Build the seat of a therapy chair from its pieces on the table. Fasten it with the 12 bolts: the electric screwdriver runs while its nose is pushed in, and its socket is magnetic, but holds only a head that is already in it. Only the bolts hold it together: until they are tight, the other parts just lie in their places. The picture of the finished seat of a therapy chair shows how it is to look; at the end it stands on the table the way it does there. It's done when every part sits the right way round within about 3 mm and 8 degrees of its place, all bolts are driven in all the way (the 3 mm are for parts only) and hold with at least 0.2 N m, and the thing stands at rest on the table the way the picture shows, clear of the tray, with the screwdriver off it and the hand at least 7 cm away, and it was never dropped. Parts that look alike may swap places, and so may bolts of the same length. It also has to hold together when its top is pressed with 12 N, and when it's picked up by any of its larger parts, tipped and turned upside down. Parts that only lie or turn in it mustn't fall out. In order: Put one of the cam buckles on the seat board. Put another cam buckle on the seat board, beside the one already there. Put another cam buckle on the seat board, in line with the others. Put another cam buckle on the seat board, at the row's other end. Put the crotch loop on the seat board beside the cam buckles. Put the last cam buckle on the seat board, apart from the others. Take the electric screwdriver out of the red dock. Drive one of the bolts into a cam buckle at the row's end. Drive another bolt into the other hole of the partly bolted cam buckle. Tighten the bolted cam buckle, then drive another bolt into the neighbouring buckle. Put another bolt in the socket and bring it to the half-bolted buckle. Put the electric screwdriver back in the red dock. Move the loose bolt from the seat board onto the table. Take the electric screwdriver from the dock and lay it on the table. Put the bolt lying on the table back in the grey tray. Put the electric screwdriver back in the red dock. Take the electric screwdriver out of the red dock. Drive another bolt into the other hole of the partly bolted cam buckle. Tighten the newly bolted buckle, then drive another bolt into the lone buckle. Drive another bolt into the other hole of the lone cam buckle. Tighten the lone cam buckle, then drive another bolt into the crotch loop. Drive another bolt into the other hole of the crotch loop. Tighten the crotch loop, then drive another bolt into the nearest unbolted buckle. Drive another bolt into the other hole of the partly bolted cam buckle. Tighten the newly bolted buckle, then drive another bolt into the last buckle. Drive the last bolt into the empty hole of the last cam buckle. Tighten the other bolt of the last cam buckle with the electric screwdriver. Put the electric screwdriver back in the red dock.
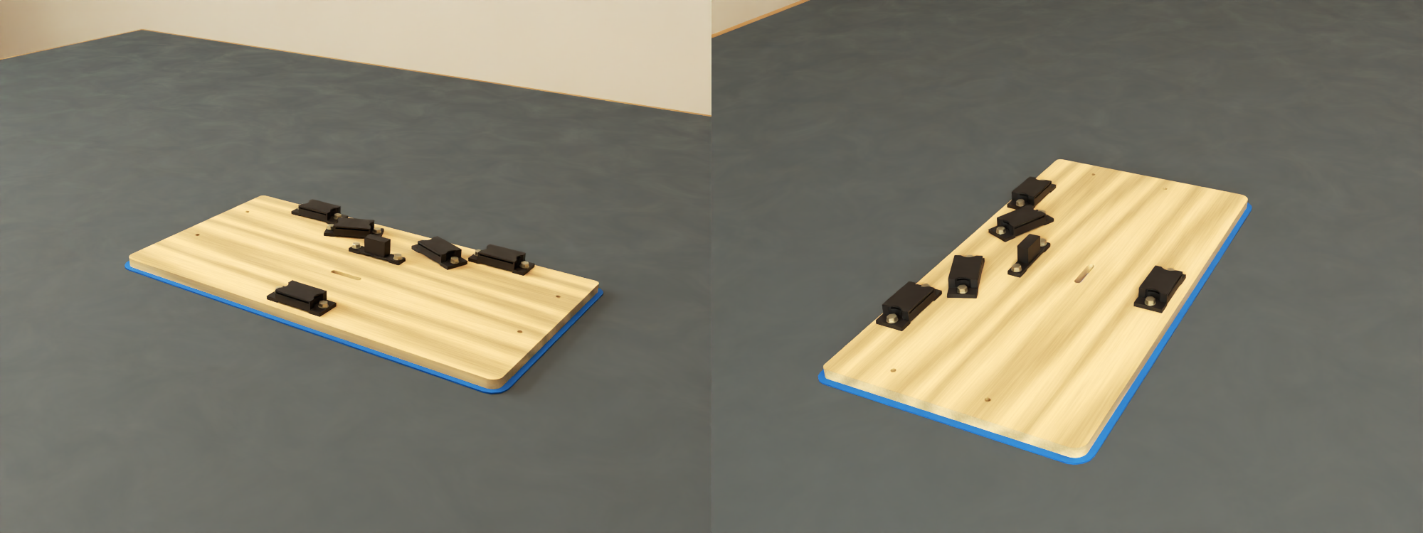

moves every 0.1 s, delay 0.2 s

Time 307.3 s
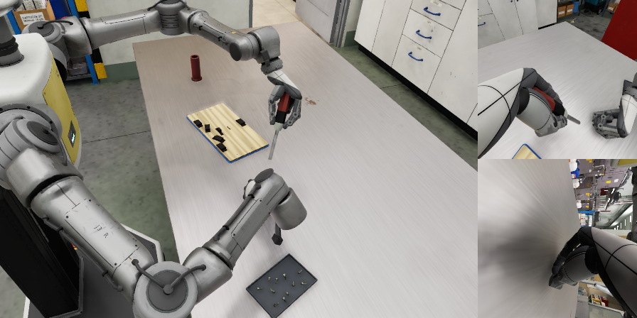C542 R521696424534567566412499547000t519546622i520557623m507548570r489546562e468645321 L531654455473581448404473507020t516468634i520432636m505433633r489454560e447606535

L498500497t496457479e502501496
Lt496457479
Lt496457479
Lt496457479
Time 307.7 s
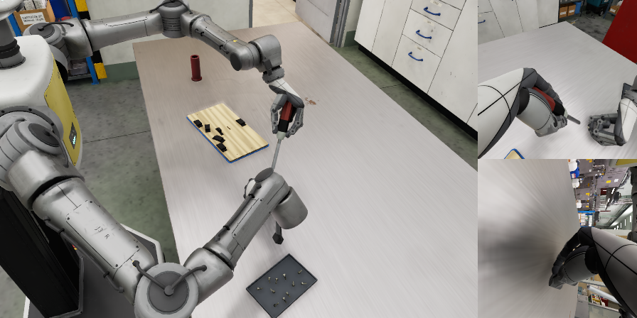C542 R521697424534567566412499547000t519546622i520557623m507548570r489546562e468647320 L531657451474581447404473506020t516468634i520432636m505433633r489454560e448607534

Lt496457479
Lt496457479
Lt496457479
Lt496457479
Lt496457479
Lt496457479
Lt496457479
Lt496457479
Lt496457479
Lt496457479
Lt496457479
Lt496457479
Lt496457479
Lt496457479
Lt496457479
Lt496457479
Lt496457479
Lt496457479
Lt496457479
Lt496457479
Lt496457479
Lt496457479
Lt496457479
Lt496457479
Lt496457479
Lt496457479
Lt496457479
Lt496457479
Lt496457479
L498500500t496457479
L497503498t496457479
L495506494t496457479
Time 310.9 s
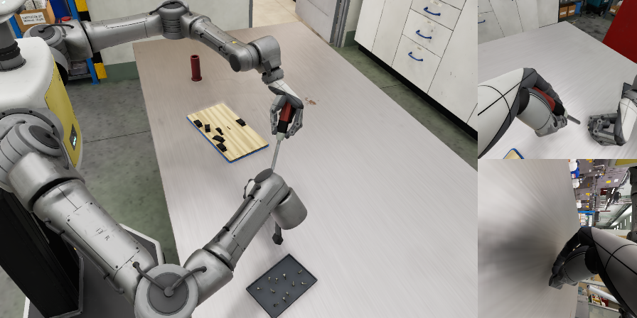C542 R521696425534567566412499547000t519546622i520557623m507548570r489546562e468647320 L531657451474581447404473506020t516468634i520432636m505433633r489454560e448607534

L493511490t496457479
R499499500 L493513488t496457479
L493511491t496457479
L494507495t496457479
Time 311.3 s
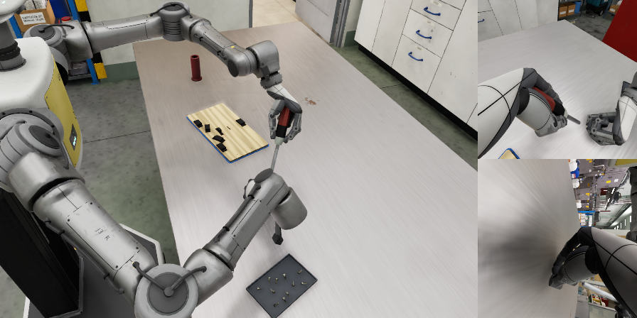C542 R521696424534567566412499547000t519546622i520557623m507548570r489546562e468647320 L529662448474581447404473506020t516468634i520432636m505433633r489454560e449610533

L496503498t496457479
Ri500496498 Lt496457479
Lt496457479
Lt496457479
